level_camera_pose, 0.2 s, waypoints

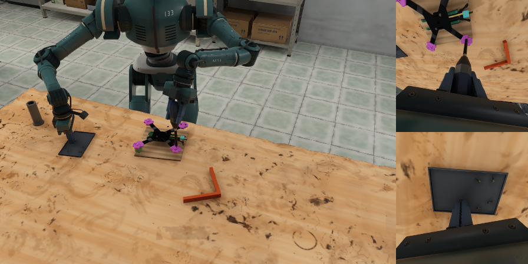R -521 889 1032, 0 100 1, 14 0 -99, 2. L -86 709 941, -25 90 -36, 83 0 -56, 34. Base. Camera 905, 0 63 77, 100 0 0
R370722508500600501514500401002 L478677485475590464583500444034 B500500500

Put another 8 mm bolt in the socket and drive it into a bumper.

R370723508500600500515500401000 L478676485475590463583501445000
